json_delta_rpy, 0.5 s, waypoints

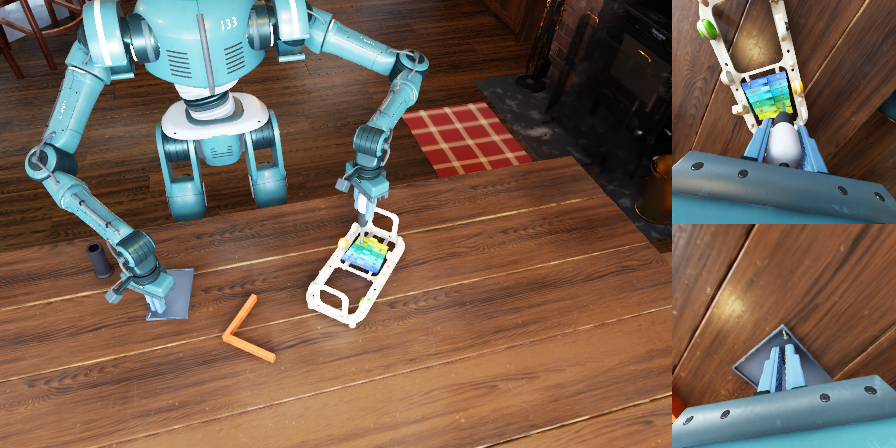R 496 -216 15, 0 0 -100, -62 -79 0, 7. L 439 307 161, 0 0 -100, -95 -31 0, 34. Base. Camera 1309 -23 1074, -66 20 -72, 26 96 2

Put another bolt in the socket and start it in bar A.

{"right": {"position": {"x": 0.8, "y": 0.5, "z": 1.9}, "grip": 0.00}, "left": {"position": {"x": -0.2, "y": 0.1, "z": -6.0}, "rotation": {"roll": -0.1, "pitch": -0.1, "yaw": 0.0}, "grip": 0.00}, "base": {"forward": -0.1, "left": -0.2, "turn_left": 0.0}}
